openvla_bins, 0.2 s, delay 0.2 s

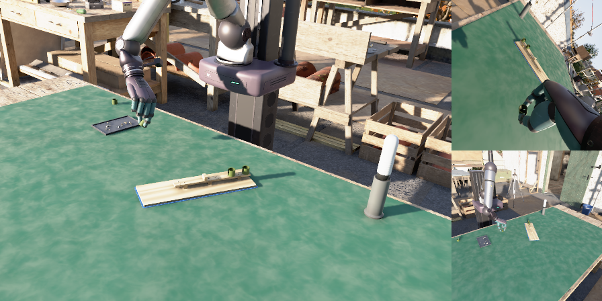R -256 -90 1326, -17 93 34, 64 37 -67, 8, tips 15 29 124, 16 60 126, 7 45 65, -10 42 57, -21 41 52. Base. Camera 604, 5 -89 -44

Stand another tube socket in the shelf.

154 141 106 144 128 112 0 128 128 128 128 128 128 128 128 128 128 128 128 128 128 128 128 128 128
